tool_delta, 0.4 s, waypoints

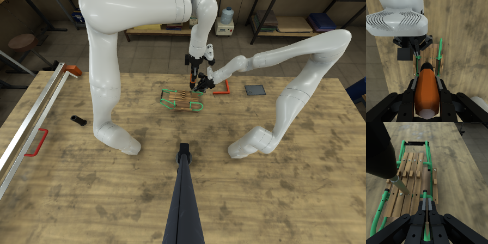R 97 699 569, -71 70 2, 4 0 100, 2. L 60 531 527, -3 100 0, -4 0 -100, 33. Camera 803, 0 91 41, 100 0 0

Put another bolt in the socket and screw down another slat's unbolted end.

R496499503500499500504 L500500501500500500490
